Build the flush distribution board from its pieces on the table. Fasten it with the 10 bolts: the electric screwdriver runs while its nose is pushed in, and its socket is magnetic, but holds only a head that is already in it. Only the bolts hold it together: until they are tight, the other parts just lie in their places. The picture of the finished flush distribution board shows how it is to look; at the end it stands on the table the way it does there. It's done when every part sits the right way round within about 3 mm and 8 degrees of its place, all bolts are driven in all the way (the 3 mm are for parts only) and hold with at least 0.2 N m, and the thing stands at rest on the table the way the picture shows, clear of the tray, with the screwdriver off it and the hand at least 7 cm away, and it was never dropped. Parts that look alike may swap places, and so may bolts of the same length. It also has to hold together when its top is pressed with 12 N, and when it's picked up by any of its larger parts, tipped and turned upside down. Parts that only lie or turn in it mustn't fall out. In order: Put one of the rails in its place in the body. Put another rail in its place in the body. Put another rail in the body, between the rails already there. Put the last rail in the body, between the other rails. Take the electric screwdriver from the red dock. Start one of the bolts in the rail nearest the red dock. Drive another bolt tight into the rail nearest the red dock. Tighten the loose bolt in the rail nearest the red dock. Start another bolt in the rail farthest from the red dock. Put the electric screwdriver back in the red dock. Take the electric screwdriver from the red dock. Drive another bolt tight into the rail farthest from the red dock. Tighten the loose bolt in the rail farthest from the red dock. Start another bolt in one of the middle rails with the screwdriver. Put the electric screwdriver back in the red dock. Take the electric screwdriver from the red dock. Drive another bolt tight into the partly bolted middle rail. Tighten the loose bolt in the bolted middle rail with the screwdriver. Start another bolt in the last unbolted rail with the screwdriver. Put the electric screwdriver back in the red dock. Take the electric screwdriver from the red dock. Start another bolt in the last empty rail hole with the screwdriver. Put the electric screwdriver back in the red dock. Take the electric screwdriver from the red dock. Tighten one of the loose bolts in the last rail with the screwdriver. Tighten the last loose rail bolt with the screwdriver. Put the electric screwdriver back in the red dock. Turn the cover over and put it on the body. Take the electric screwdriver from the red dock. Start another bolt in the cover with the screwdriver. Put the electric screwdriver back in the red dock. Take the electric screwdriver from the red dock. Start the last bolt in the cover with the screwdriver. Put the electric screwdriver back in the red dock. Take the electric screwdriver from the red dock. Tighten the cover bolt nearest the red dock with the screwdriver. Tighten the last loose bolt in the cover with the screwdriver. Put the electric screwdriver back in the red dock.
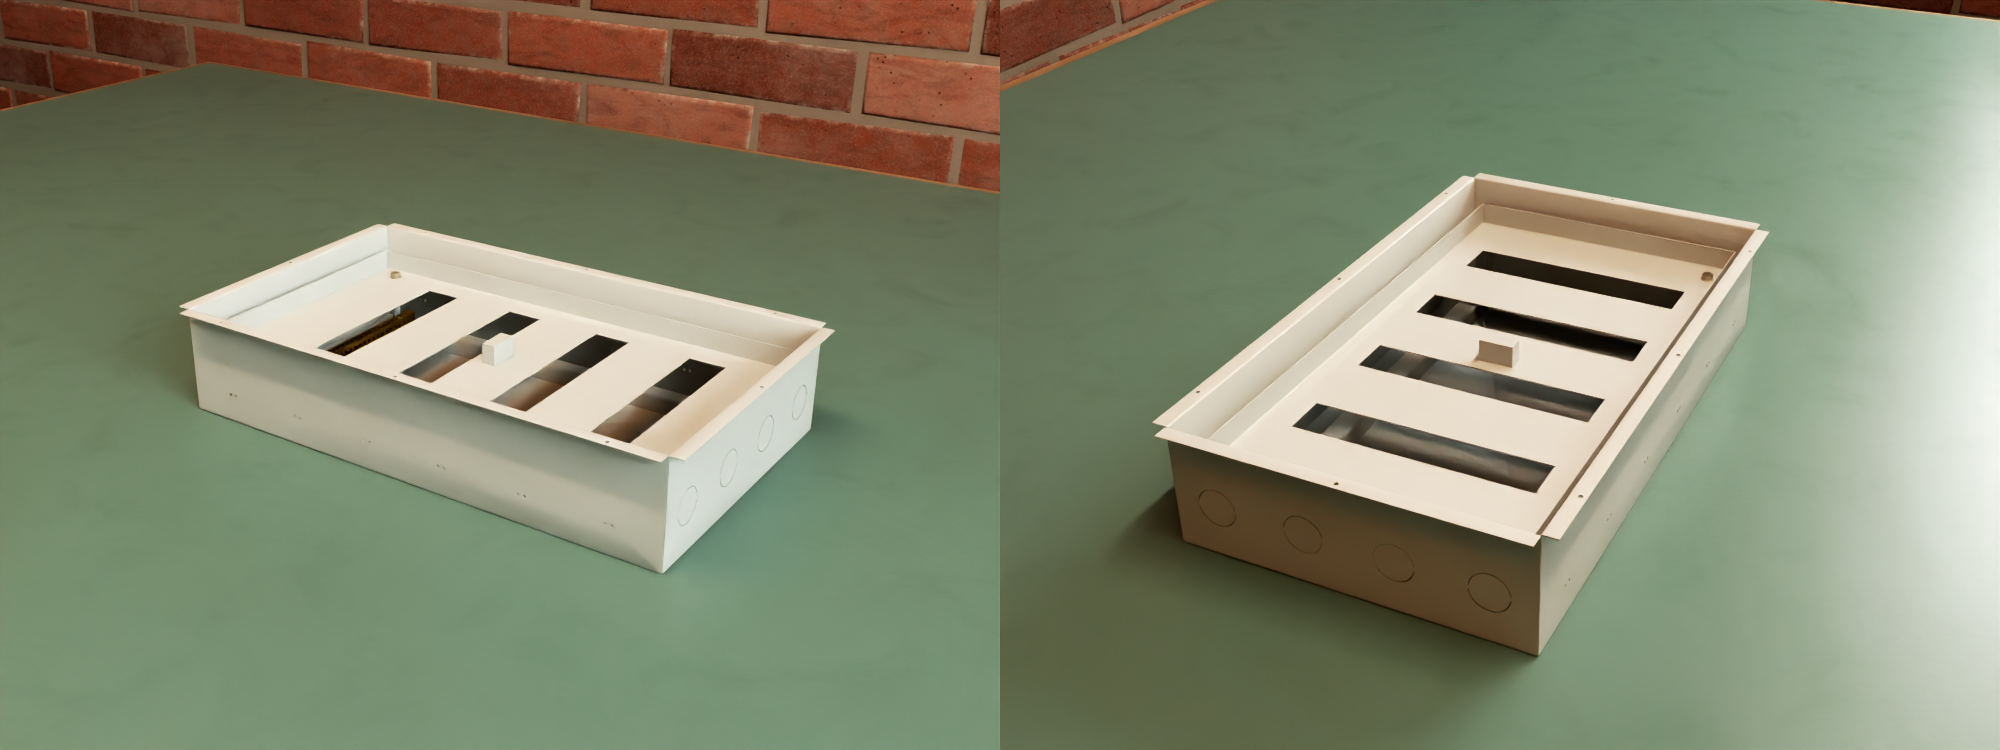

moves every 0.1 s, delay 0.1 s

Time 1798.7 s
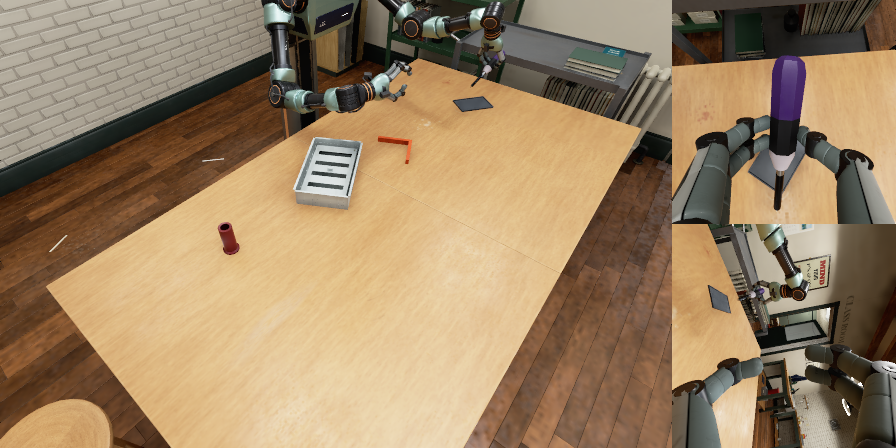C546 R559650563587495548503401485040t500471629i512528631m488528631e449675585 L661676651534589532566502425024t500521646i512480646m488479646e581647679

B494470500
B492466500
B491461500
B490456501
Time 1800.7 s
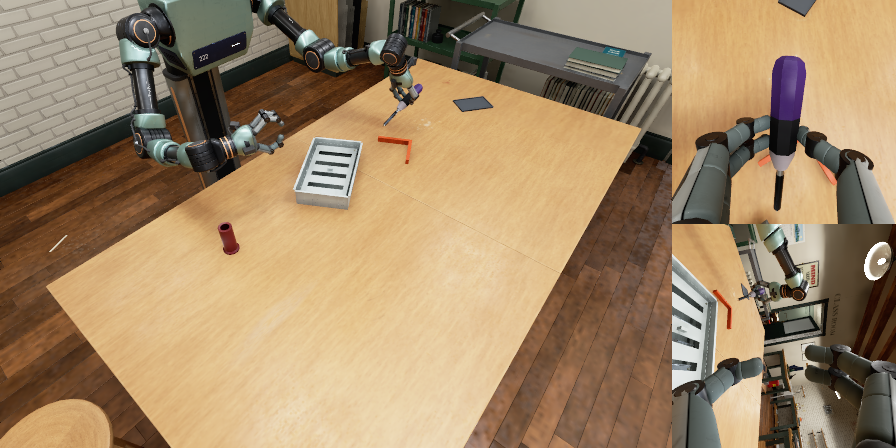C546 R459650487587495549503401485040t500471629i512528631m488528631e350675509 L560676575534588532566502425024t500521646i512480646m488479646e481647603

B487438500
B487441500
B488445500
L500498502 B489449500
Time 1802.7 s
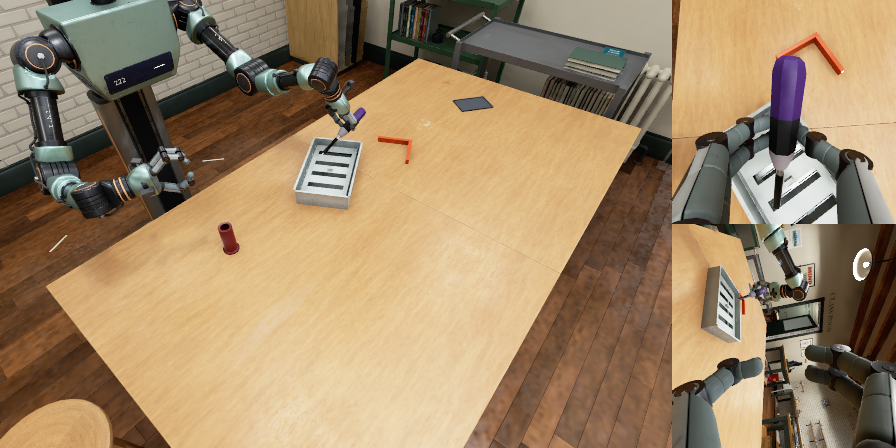C546 R407650447587495549503401485040t500471629i512528631m488528631e298675469 L509676536534588532567502425024t500521646i512480646m488479646e429647563

hold
hold
hold
hold
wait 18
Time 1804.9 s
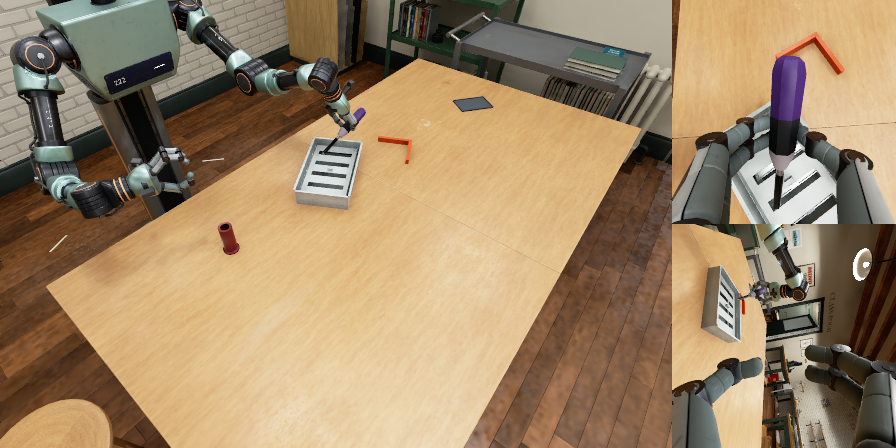C546 R407650447587495549503401485040t500471629i512528631m488528631e298675469 L509676536534589532567502425024t500521646i512480646m488479646e429647563

hold
hold
hold
hold
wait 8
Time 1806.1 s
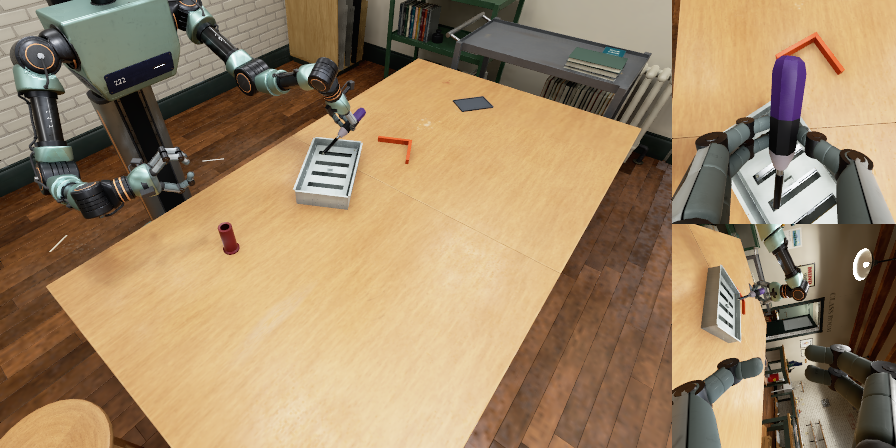C546 R407650447587495549503401485040t500471629i512528631m488528631e298675469 L509676536534589532567502425024t500521646i512480646m488479646e429647563

hold
hold
hold
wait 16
L499499499499502500500
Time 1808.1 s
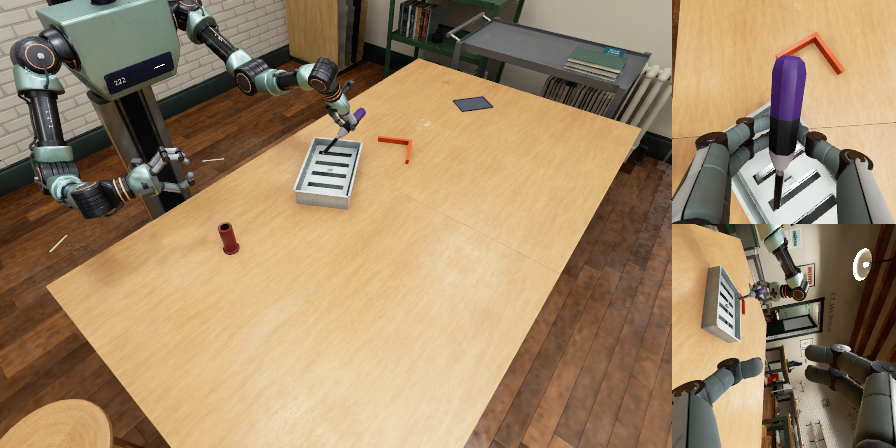C546 R407650447587495549503401485040t500471629i512528631m488528631e298675469 L509676536534589532567502425024t500521646i512480646m488479646e429647563

L500499496498505499500
L501500491497509498500
L502500485495513498500
L502501481494517497500
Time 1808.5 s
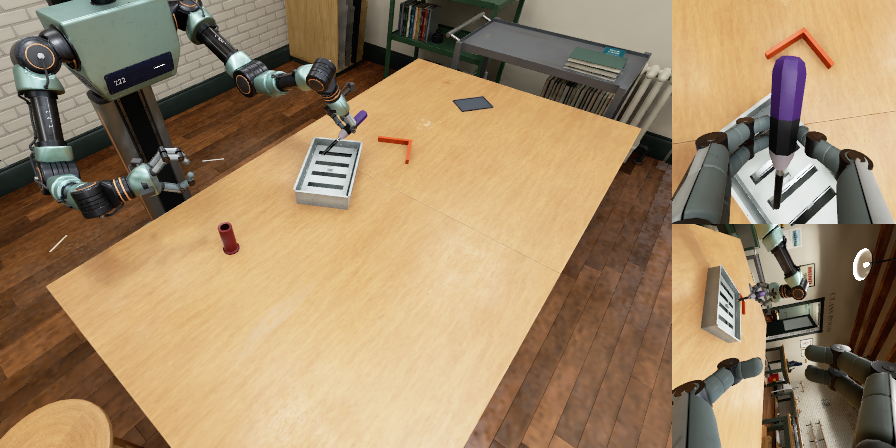C546 R407650447587495549503401485040t500471629i512528631m488528631e298675469 L509677532538589525558498419024t500521646i512480646m488479646e428649564

L502501479493520495500
L501500477492522494500
L500498478493522494500
L499497479494521493500
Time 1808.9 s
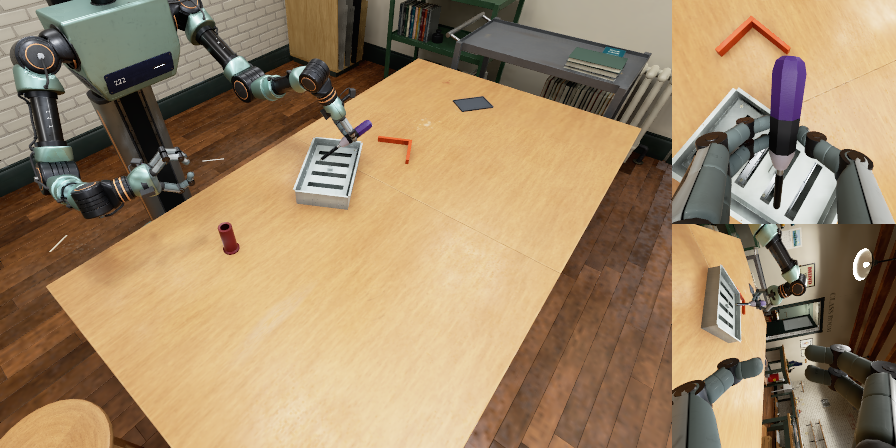C546 R407650447587495549503401485040t500471629i512528631m488528631e298675469 L511678522549587502531485406024t500521646i512480646m488479646e425654566

L497496478494521491500
L495494479494521491500
L494493480494521490500
L492493482494520490500m500518494
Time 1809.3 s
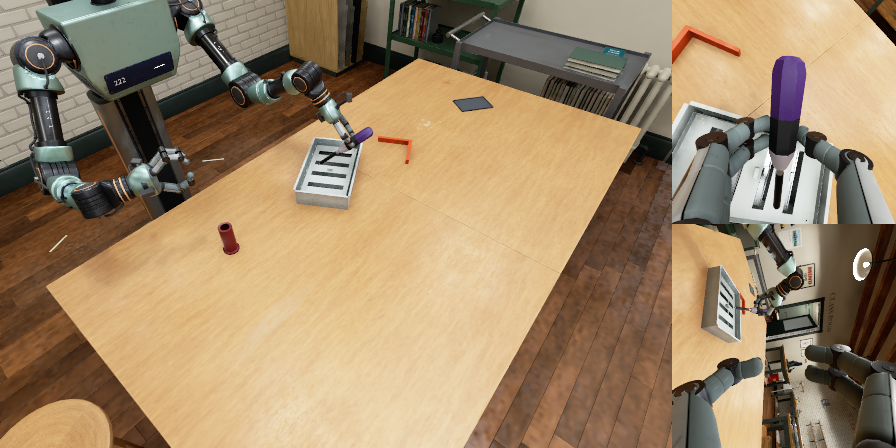C546 R407650447587495549503401485040t500471629i512528631m488528631e298675469 L509676511556580478497475403024t500520646i512480646m488479646e421661569

L490493482494520489500
L489491483495519488500i500518493
L487491484495519488500
L484491484494519487500m500518493
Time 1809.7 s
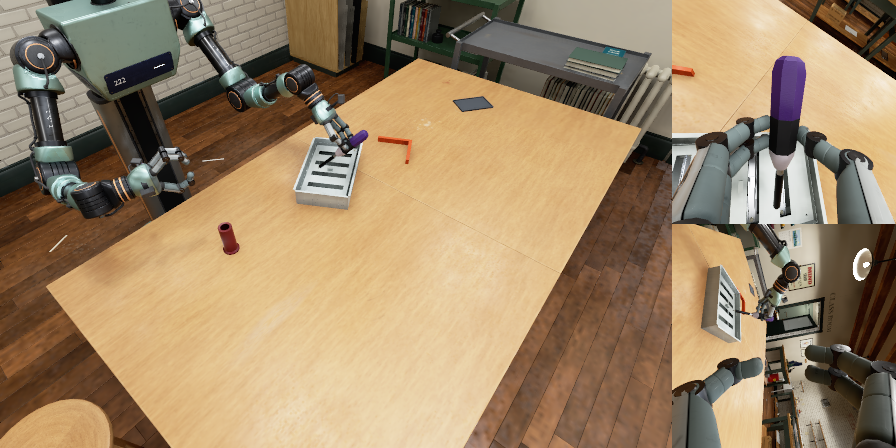C546 R407650447587495549503401485040t500471629i512528631m488528631e298675469 L505673502559567455464471411024t500521646i512480646m488479646e416668573

L483491485494518486500
L480491486494518486500
L478492487494517486500
L475492489493517485500
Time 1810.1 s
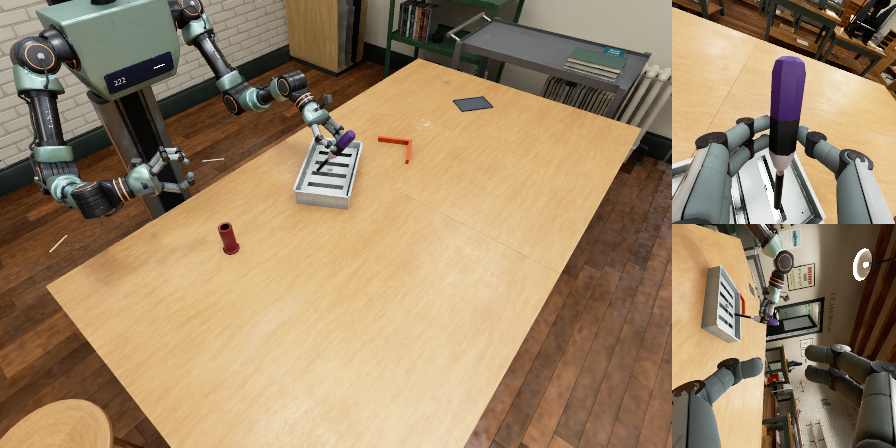C546 R407650447587495549503401485040t500471629i512528631m488528631e298675469 L497669495556550434436475427024t500521646i512479646m488479646e411674578

L473492491492516485500
L471493493492515484500
L469495494491514484500
L468497498489512485500
